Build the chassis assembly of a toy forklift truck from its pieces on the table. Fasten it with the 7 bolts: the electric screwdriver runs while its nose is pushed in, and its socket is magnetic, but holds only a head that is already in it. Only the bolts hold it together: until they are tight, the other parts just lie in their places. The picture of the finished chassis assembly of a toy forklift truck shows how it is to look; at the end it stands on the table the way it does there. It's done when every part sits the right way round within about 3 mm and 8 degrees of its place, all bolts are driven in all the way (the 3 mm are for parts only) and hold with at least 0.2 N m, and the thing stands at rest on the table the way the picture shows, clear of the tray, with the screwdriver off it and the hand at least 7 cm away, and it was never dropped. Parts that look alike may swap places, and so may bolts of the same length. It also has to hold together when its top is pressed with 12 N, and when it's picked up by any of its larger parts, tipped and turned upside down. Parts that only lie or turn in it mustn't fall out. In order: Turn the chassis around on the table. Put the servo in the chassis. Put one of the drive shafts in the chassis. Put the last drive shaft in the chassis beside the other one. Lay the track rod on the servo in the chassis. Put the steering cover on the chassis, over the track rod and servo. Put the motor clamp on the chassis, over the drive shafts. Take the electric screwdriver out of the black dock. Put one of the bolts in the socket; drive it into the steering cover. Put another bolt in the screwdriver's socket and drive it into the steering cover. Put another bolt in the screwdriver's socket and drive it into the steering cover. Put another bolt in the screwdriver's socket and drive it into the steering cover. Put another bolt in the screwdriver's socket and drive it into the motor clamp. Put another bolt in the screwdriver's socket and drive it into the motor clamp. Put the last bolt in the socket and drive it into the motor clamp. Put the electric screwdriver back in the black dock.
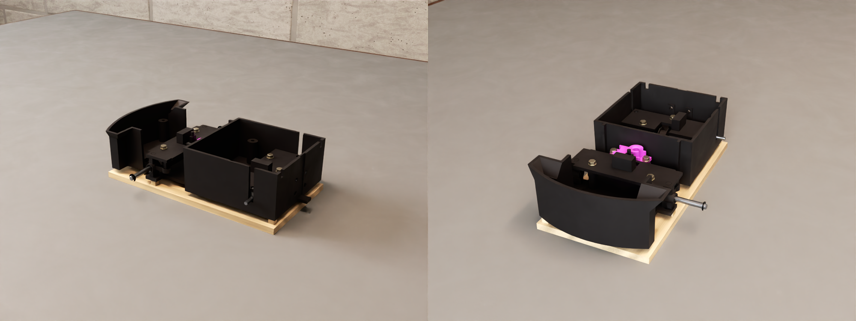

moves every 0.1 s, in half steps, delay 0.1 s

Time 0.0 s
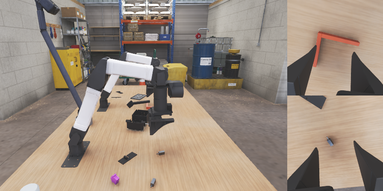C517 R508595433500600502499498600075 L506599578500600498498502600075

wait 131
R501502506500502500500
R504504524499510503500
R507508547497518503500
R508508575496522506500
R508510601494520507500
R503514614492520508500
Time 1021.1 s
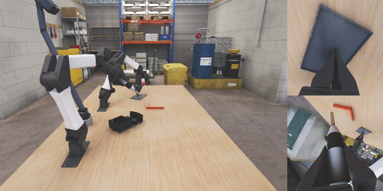C517 R475560509555551566420555524036 L483620644508599509403505522002

L501452513506460498500
L494458511506446498500
L489470505502436499500
L487476505501426497500
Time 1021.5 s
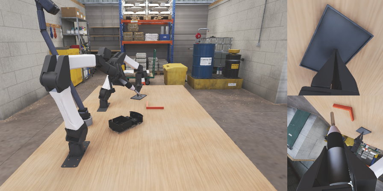C517 R475560509555551566420555524036 L484618644507599509400506508002

L484482504499420498500
L484486503499418498500
L487488505498416496500
L494486511502416495500
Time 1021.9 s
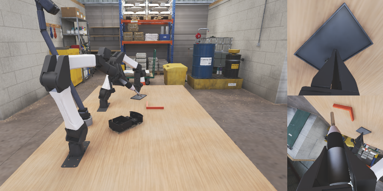C517 R475561509555551566420555524036 L483617645506599509402507480002

L498484516503416492500
L501484523505416491500
L503482527509420490500
L504484529509428490500
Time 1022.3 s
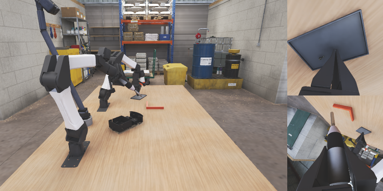C517 R475561509555551566420555524036 L483617645504600508418508444002

L503486527509438492500
L501490523510452493500
L498498520509466496500
L492516512504476500500
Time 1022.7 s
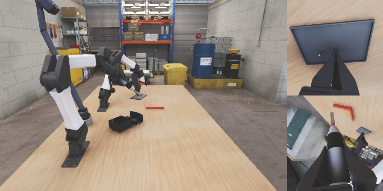C517 R475561509555551566420555524036 L484617647504599509433510426002

L489530505500484504500
L489532505500490504500
hold
L492526506
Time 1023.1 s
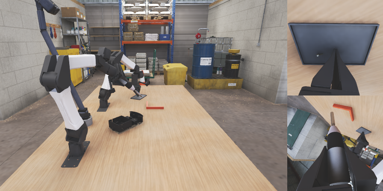C517 R475561509555552566420555524036 L483619646503600509439509421002

hold
hold
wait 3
L493518505500496504510
L498506505501498502500
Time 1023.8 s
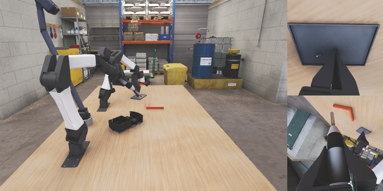C517 R475561509555552566420555524036 L483619646503600509439509421002

L505494511506500498500
L507492510
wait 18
L503482507504502498500
L500466500502506499500
L501452491501516497500
L502442484501528497500
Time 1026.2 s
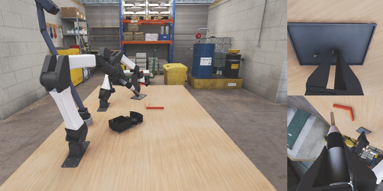C517 R475561509555552566420555524036 L483619645503600507439507421012

L501436478502544495500
L502434473505560496500
L500438470505576496500
L501444467505588496500
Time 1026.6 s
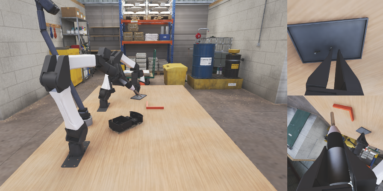C517 R475561509555552566420555524036 L483615643503600506429506430012

L499450466505596496500
L495454467506600498500
L490456472506602498500
L490456476507602497500
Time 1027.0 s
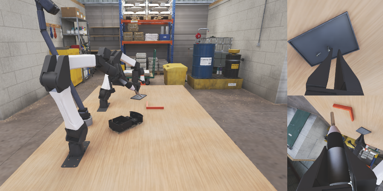C517 R475561509555552566420555524036 L482611640504600506408506461012

L490458481507602495500
L489462485507602495503
L491466489507602495500
L492468492507602495497
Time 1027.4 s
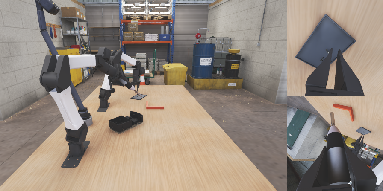C517 R475561509555552566420555524036 L480609638505600506400505503015

L494474496507604497500
L496480500506604498500
L496488502504604498500
L500496504502602499500
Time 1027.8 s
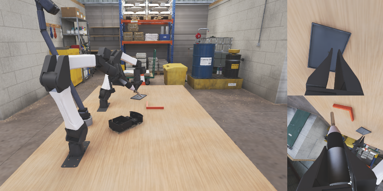C517 R475561509555552566420555524036 L478608637507600505411504545012

L501502508500602500500
L507504512502604499503
L515506520506604498500
L524508527507604497497
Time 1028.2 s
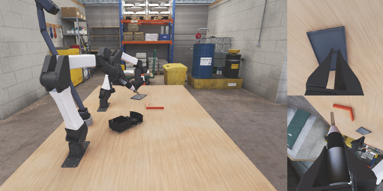C517 R475561509555552566420555524036 L477608638509600505438502578015

L527514528507602497500
L526520526506602498500
L527524523506602498500
L529528522506604498500
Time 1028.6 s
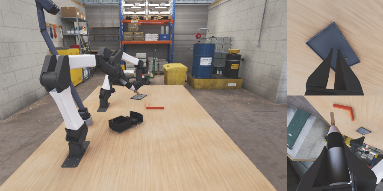C517 R475561509555552566420555524036 L478608641510599504477498597012

L533530521506604498500
L536534519506604498503
L536538513504598498500
L535540507502590499497
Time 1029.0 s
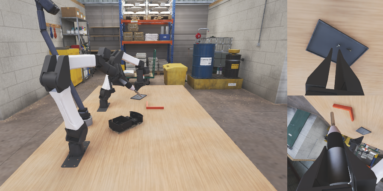C517 R475561509555552566420555524036 L481609644512599504520494598015

L531540502500576500500
L528538499500560500500
L523536497498544501500
hold
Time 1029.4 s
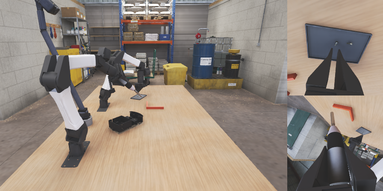C517 R475561509555552566420555524036 L484612646512599502554492583012

hold
L510524493496512500503
hold
L509524490496506500497
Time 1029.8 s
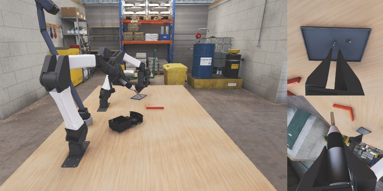C517 R475561509555552566420555524036 L485613646512599502560491579015

hold
hold
hold
hold
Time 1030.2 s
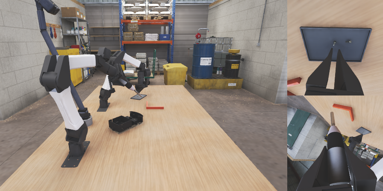C517 R475561509555552566420555524036 L485613646512599502561491579012

hold
L507520491496506500503
hold
L507520491496506500497
hold
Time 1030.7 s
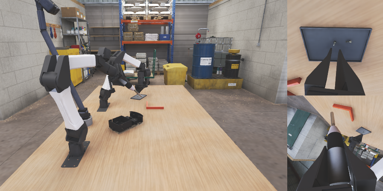C517 R475561509555552566420555524036 L485613646512599502561491579015

hold
hold
hold
hold
hold
hold
hold
hold
hold
hold
L508520492
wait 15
L507524495497502499500
L506532498501498502500
L504540498503496503500
L502542495
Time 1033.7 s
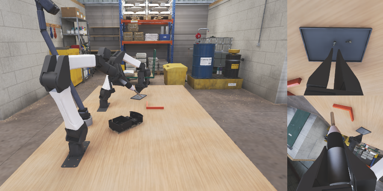C517 R475561509555551566420555524036 L485613646512599502561491578010

L501544493
L498542494501496506500
L497536499
hold
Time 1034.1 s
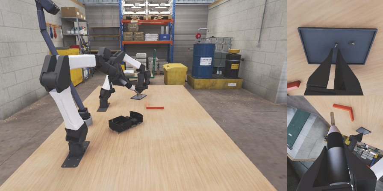C517 R475561509555551566420555524036 L485617645512599503561491579010

hold
hold
hold
hold
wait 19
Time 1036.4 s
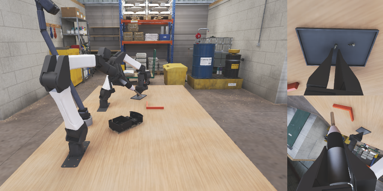C517 R475561509555551566420555524036 L485618645512599503560491579010

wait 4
L495520498498500505500
L497520497496500506500
L497524497
L496528495494500507500
L496528495494500507500
L496526495494500507500
L497524497
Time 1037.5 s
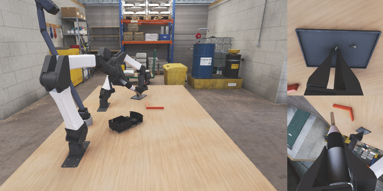C517 R475561509555551566420555524036 L485619645510599502560492579010

hold
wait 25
L498518496495500504497
L499508498499500503500
L499498498500500500497
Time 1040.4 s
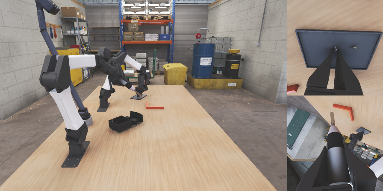C517 R475561509555551566420555524036 L485620645510599501560493579004

L499494498
L499494498500500500500
hold
hold
L499496498500500500505
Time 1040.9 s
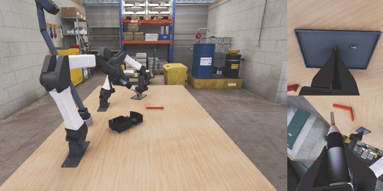C517 R475561509555551566420555524036 L485620645510599502561492579001

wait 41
L498494496
L501482491497496497500
L504464483493490494500
L513452469490482491500
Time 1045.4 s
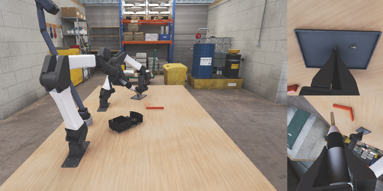C517 R475561509555551566420556524036 L485619645510599501561492579002

L527440452484474487500
L546434428480466483500
L563436404474460480500
L570440379468456481500
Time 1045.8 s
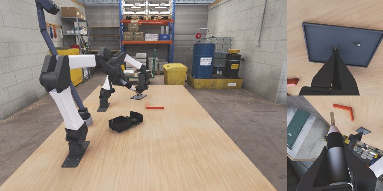C517 R475561509555551566420556524036 L487616641512599497554496584002

L569446366463452483500
L564448360460450487500
L560446355457448490500
L558440354456448493500
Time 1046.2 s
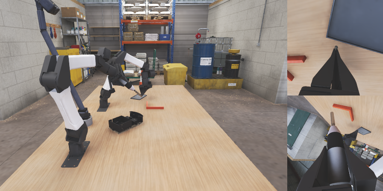C517 R475561509555551566420556524036 L496612625518597487539505592002

L554436351455450495500
L548432352452450499500
L541430350451452503500
L534426351451452508500
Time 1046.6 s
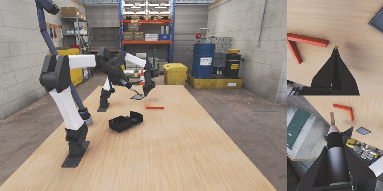C517 R475561509555551566420556524036 L503609606522594473520523595002

L529424349451454512500
L527422348451456517500
L524424346448456522500
L518428349448458526500
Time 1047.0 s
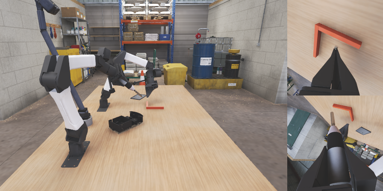C517 R475561509555551566420556524036 L507604586522588459501542591002

L515436350448458531500
L514446353448460537500
L515452357450462541500
L510458359450464547500
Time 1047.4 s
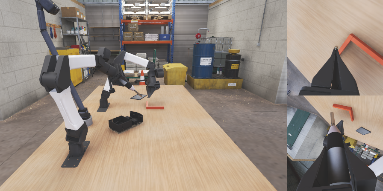C517 R475561509555551566420556524036 L509598565519581445480558579002

L502462360451464553500
L495464361453466559500
L485464363455470563500
L475460369460476560500
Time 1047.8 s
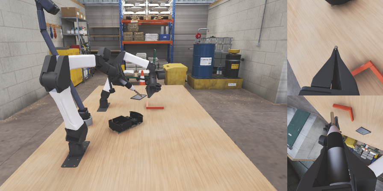C517 R475561509555551566420556524036 L508591544511571431455565561002

L467456381466482553500
L464456405474488541500
L464452431479492526500
L469454457
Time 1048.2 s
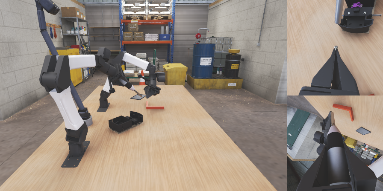C517 R475561509555551566420556524036 L502587527499563422437560549002

L474452474488496503500
hold
hold
L492474491
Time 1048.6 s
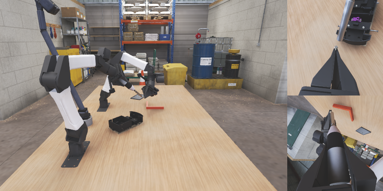C517 R475561509555551566420556524036 L500584524497561421433557546002

hold
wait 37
L492484492
L491494493499498494500
L489504494504496494500
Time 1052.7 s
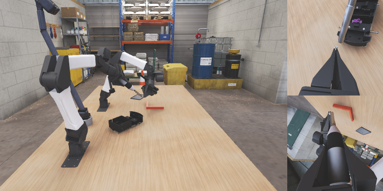C517 R475561509555551566420556523036 L499583524498560420432558546002

L484504494
L484498494
L490494496505498491500
hold
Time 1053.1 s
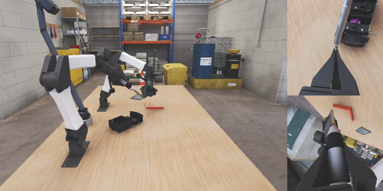C517 R475561509555551566420556523036 L497584524498561421431557545002

hold
hold
hold
hold
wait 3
